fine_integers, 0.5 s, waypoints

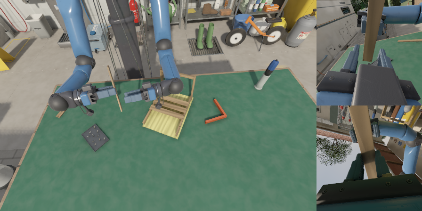R 532 -110 313, -1 100 -2, -89 -2 -46, 29. L 554 -60 271, -1 -100 0, -86 1 -50, 46. Base. Camera 1011 0 802, -57 9 -81, 25 97 -6
53151,-10951,31255,-14211,8527,8481,2903,55442,-5974,27118,9042,-15907,15791,4605,0,0,0

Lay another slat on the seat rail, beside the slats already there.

53179,-10053,31989,-14091,8126,8296,51,55460,-6000,27100,9055,-15914,15782,4605,3,-2,-1
